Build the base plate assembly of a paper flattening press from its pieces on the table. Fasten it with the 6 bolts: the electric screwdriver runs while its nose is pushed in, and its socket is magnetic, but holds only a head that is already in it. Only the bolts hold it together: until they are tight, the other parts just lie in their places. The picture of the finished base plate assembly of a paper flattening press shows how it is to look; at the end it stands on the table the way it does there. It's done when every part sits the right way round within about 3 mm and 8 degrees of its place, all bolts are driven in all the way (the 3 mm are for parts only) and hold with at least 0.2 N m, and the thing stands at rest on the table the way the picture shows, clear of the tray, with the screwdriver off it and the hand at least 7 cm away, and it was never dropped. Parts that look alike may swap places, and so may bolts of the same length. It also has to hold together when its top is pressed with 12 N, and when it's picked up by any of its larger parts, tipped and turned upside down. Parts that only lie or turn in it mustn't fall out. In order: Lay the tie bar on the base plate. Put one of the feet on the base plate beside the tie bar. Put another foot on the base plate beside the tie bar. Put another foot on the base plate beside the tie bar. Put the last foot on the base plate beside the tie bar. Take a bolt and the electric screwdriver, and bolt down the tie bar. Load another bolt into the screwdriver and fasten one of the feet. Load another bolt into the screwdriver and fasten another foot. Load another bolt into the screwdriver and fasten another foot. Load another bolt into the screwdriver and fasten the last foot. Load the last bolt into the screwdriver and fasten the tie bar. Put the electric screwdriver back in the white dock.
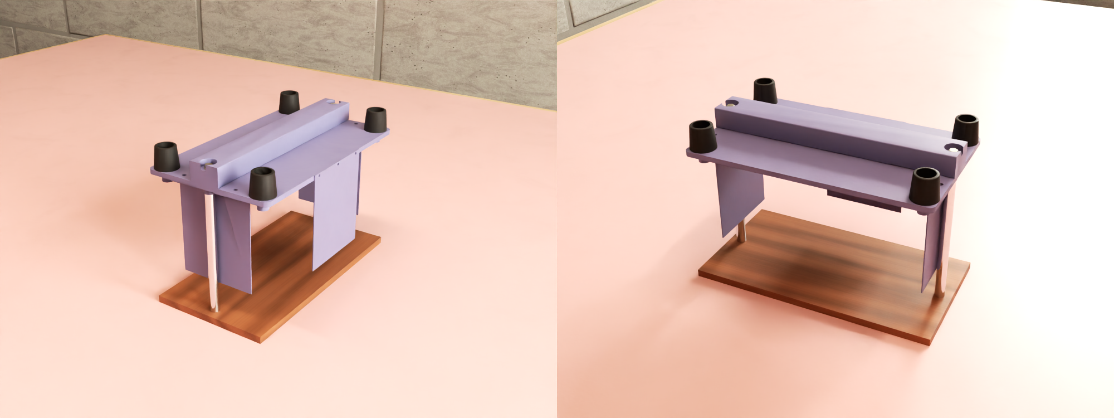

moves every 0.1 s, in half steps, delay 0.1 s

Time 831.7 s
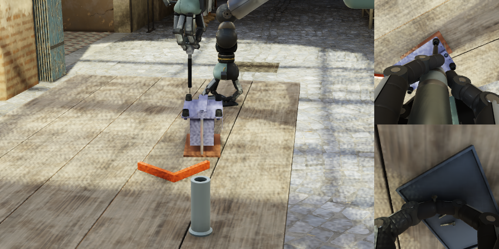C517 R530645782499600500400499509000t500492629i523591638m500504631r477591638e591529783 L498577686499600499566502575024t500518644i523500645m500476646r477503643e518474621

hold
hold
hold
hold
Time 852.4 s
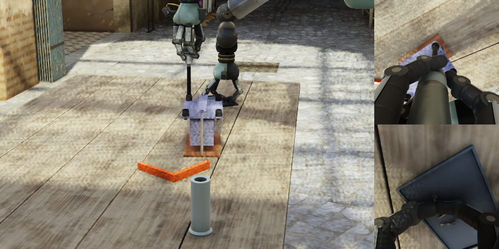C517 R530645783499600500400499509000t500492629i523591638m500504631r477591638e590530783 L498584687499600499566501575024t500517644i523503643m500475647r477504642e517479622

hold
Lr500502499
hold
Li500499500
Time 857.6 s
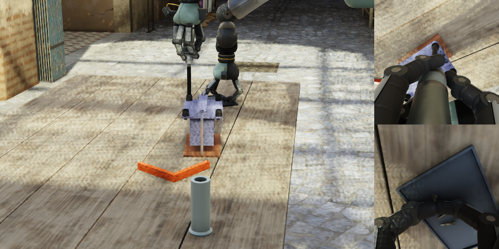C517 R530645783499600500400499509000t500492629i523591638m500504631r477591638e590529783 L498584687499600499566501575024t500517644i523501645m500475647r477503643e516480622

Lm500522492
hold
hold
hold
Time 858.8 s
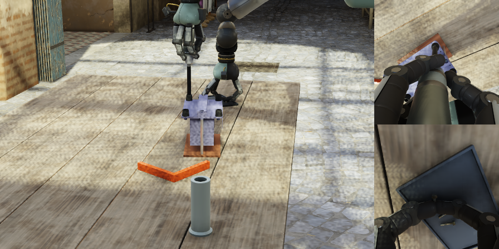C517 R530645783499600500400499509000t500492629i523591638m500504631r477591638e590529783 L498584687499600499566501575024t500517644i523501645m500475647r477503643e516480622

hold
hold
hold
hold
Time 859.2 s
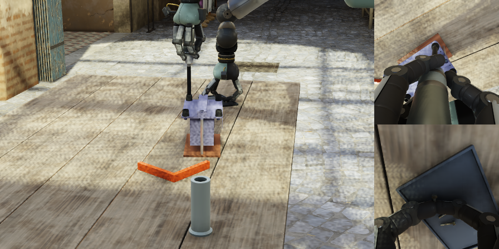C517 R530645783499600500400499509000t500492629i523591638m500504631r477591638e590529783 L498584687499600499566501575024t500517644i523501645m500475647r477503643e516480622

hold
hold
hold
hold
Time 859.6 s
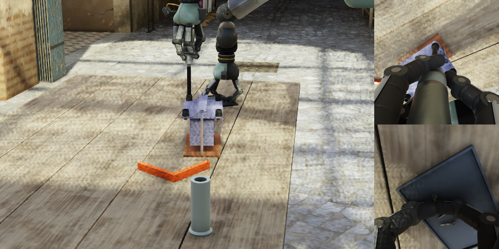C517 R530645783499600500400499509000t500492629i523591638m500504631r477591638e590529783 L498584687499600499566501575024t500517644i523501645m500475647r477503643e516480622

hold
hold
hold
hold
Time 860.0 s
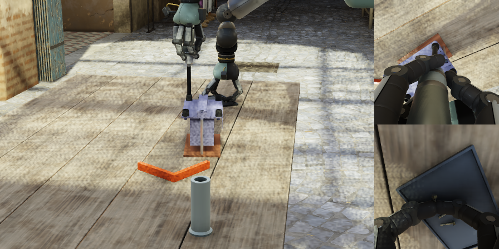C517 R530645783499600500400499509000t500492629i523591638m500504631r477591638e590529783 L498584687499600499566501575024t500517644i523501645m500475647r477503643e516480622

hold
hold
hold
hold
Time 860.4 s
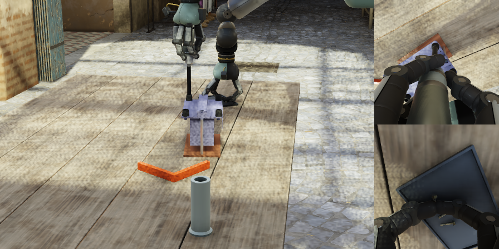C517 R530645783499600500400499509000t500492629i523591638m500504631r477591638e590529783 L498584687499600499566501575024t500517644i523501645m500475647r477503643e516480622

hold
hold
hold
hold
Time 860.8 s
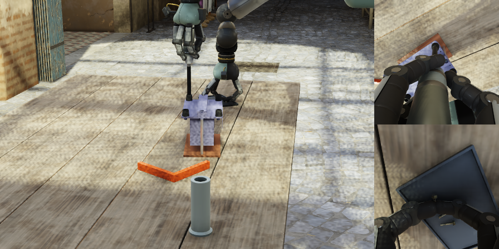C517 R530645783499600500400499509000t500492629i523591638m500504631r477591638e590529783 L498584687499600499566501575024t500517644i523501645m500475647r477503643e516480622

hold
hold
hold
hold
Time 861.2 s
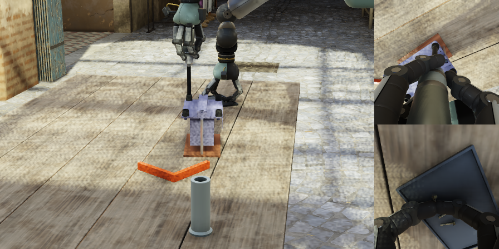C517 R530645783499600500400499509000t500492629i523591638m500504631r477591638e590529783 L498584687499600499566501575024t500517644i523501645m500475647r477503643e516480622

hold
hold
hold
hold
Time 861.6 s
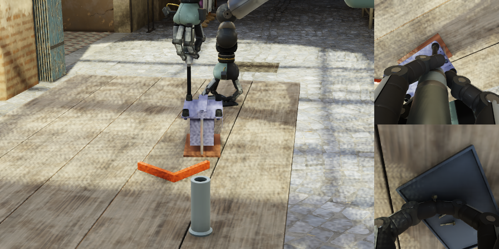C517 R530645783499600500400499509000t500492629i523591638m500504631r477591638e590529783 L498584687499600499566501575024t500517644i523501645m500475647r477503643e516480622

hold
hold
hold
hold
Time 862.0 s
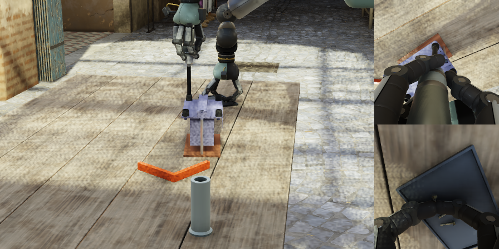C517 R530645783499600500400499509000t500492629i523591638m500504631r477591638e590529783 L498584687499600499566501575024t500517644i523501645m500475647r477503643e516480622

hold
hold
hold
hold
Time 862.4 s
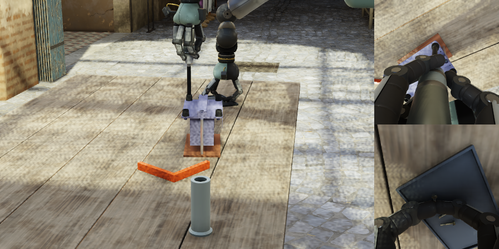C517 R530645783499600500400499509000t500492629i523591638m500504631r477591638e590529783 L498584687499600499566501575024t500517644i523501645m500475647r477503643e516480622

Lr500499501
hold
hold
Li500498501m500524491
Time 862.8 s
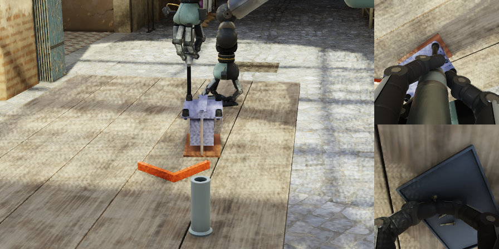C517 R530645783499600500400499509000t500492629i523591638m500504631r477591638e590529783 L498584687499600499566501575024t500517644i523501645m500475647r477503643e516480622

Lt500482492
hold
hold
hold
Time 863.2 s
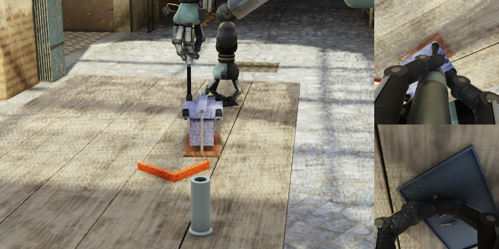C517 R530645783499600500400499509000t500492629i523591638m500504631r477591638e590529783 L498584687499600499566501575024t500517644i523501645m500475646r477503643e516480622

hold
hold
hold
hold
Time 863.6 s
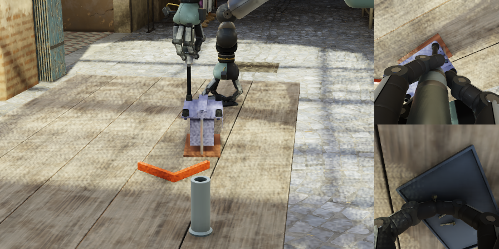C517 R530645783499600500400499509000t500492629i523591638m500504631r477591638e590529783 L498584687499600499566501575024t500517644i523501645m500475646r477503643e516480622

hold
hold
hold
hold
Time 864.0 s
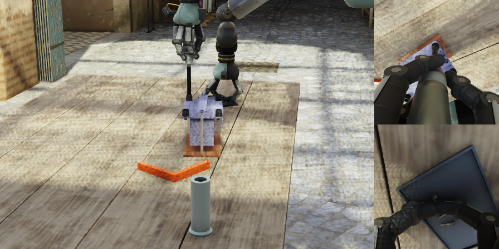C517 R530645783499600500400499509000t500492629i523591638m500504631r477591638e590529783 L498584687499600499566501575024t500517644i523500645m500475646r477503643e516480622

hold
hold
L500510494
L498510493
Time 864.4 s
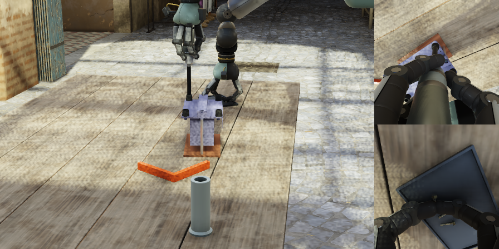C517 R530645783499600500400499509000t500492629i523591638m500504631r477591638e590529783 L498584687499600499566501575024t500517644i523500645m500475646r477503643e517480622

hold
hold
hold
L501508493
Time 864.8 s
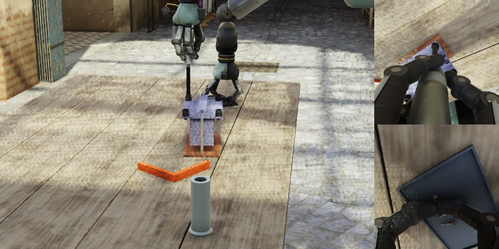C517 R530645783499600500400499509000t500492629i523591638m500504631r477591638e590529783 L497585687499600499566501576024t500517644i523500645m500475646r477503643e516480622

hold
hold
L504510493
hold
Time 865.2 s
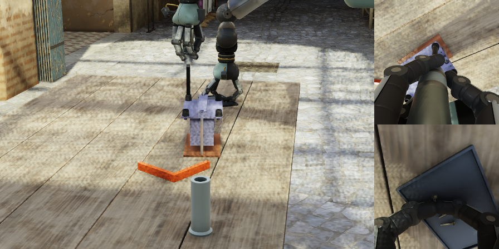C517 R530645783499600500400499509000t500492629i523591638m500504631r477591638e590529783 L497585687499600500566501575024t500517644i523500645m500475646r477503643e516480622

L503510494
hold
hold
L501508496i500499500
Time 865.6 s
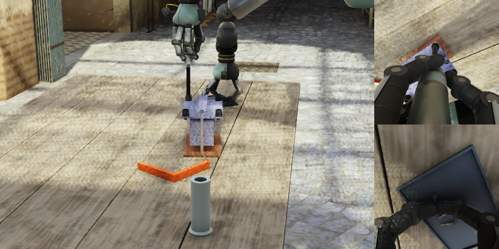C517 R530645783499600500400499509000t500492629i523591638m500504631r477591638e590529783 L497585687499600500566501576024t500517644i523500645m500475646r477503643e516481622

L501510496r500500499
hold
Li500499501
Lr500499501
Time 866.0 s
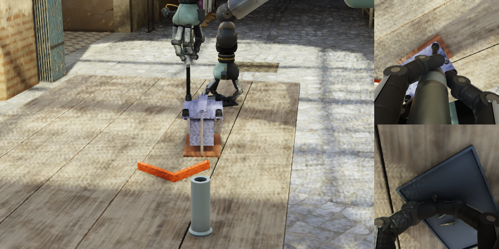C517 R530645783499600500400499509000t500492629i523591638m500504631r477591638e590529783 L497585687499600499566501576024t500517644i523500645m500475646r477503643e516481623

L501508493
L501510493
hold
hold
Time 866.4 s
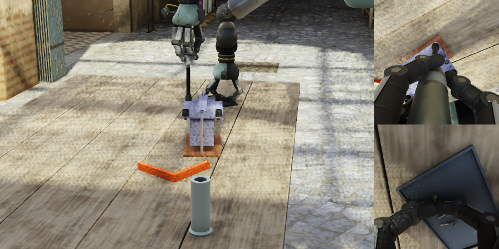C517 R530645783499600500400499509000t500492629i523591638m500504631r477591638e590529783 L497585687499600499566501576024t500517644i523500645m500475646r477503643e516481622

hold
hold
hold
hold
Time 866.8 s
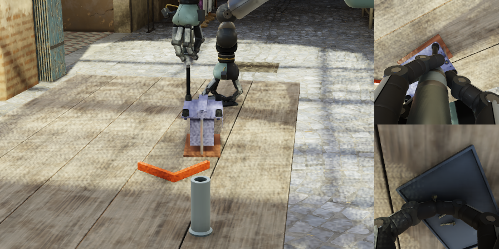C517 R530645783499600500400499509000t500492629i523591638m500504631r477591638e590529783 L497585687499600499566501576024t500517644i523500645m500475646r477503643e516481622

L503508494t500483492
hold
hold
L503508494
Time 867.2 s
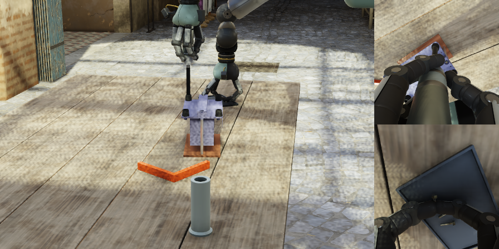C517 R530645783499600500400499509000t500492629i523591638m500504631r477591638e590529783 L497585687499600499566501576024t500517644i523500645m500475646r477503643e516481622

hold
L503510494
hold
hold
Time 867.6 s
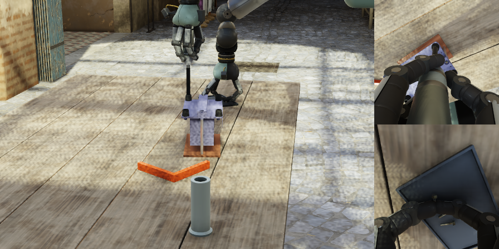C517 R530645783499600500400499509000t500492629i523591638m500504631r477591638e590529783 L497585687499600499566501576024t500517644i523500645m500475646r477503643e516481623

hold
hold
hold
L503510494
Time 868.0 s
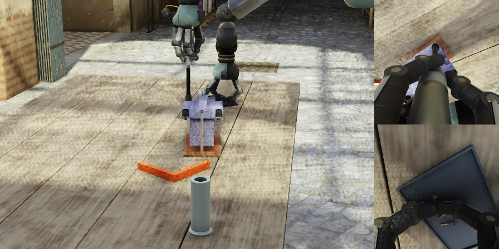C517 R530645783499600500400499509000t500492629i523591638m500504631r477591638e590529783 L497586687499600499566501576024t500517644i523500645m500475646r477503643e516481623

hold
hold
hold
hold
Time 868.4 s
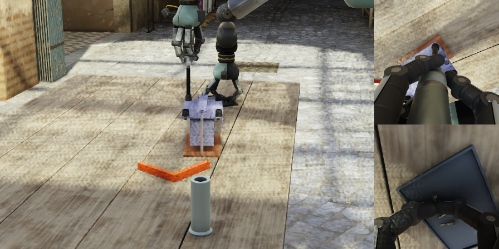C517 R530645783499600500400499509000t500492629i523591638m500504631r477591638e590529783 L497586687499600499566501576024t500517644i523500645m500475646r477503643e516481623

hold
Lt500483493i500500499
hold
hold
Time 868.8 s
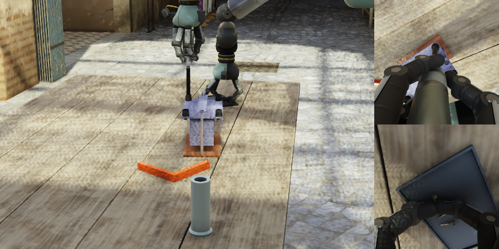C517 R530645783499600500400499509000t500492629i523591638m500504631r477591638e590529783 L497586687499600499566501576024t500517644i523501645m500475646r477503643e516481623

L503510494i500499501
hold
hold
R501492499
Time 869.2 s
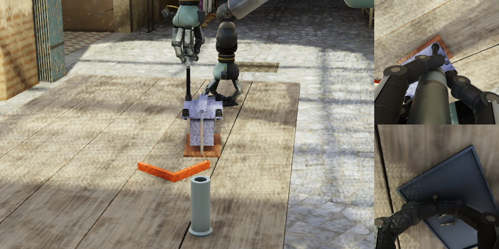C517 R530645783499600500400499509000t500492629i523591638m500504631r477591638e590529783 L497586687499600499566501576024t500517644i523500645m500475646r477503643e516481623

R501486499
R500476492499502504500r500498501
R498466482495506509500t500504498i500497502m500494496r500497502
R496462463488510519500t500504497i500495503m500493495r500496502
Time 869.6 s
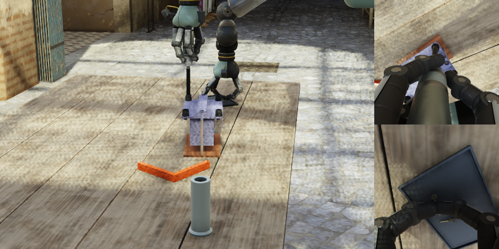C517 R530642782497600499401497510000t500492629i523590639m500504631r477589639e594527785 L497586687499600499566501576024t500517644i523500645m500475646r477503643e516481623

R492462444481516532500t500505497i500494503r500495503
R490462425475522542500t500503498i500496502m500495497
R487460414468526546500i500499500r500499500 L503510494
R484460406462526550500t500504498m500494496
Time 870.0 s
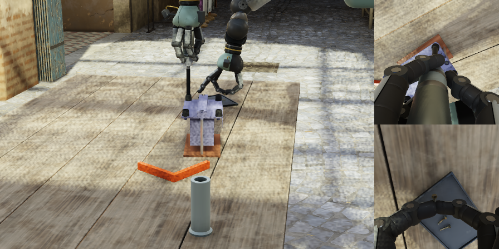C517 R527634768472595487406476525000t500492629i523584642m500504631r477585642e610522790 L497586687499600499566502576024t500517644i523500645m500475646r477503643e516481623

R481460403459524550500t500504497i500499501m500493495r500499500
R481460403456522547500t500505497i500498502m500492495r500497502
R481460406455522548500i500496502r500496502
R481464406454520547500i500496502r500496502
